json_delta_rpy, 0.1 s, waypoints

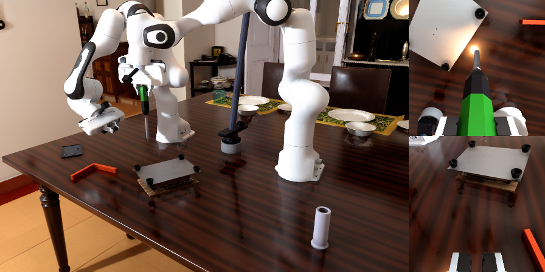R 405 -354 153, -9 91 -39, 99 5 -11, 9. L 411 -123 348, 0 -1 -100, 22 -97 1, 28. Camera 1250 854 632, -73 -59 -35, -63 78 -2

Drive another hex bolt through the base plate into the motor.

{"right": {"position": {"x": 2.6, "y": -97.1, "z": -15.2}, "rotation": {"roll": -23.9, "pitch": 3.9, "yaw": 5.2}}, "left": {"position": {"x": -8.8, "y": 85.0, "z": -33.7}, "rotation": {"roll": 0.5, "pitch": 0.1, "yaw": 0.1}, "grip": 0.00}}
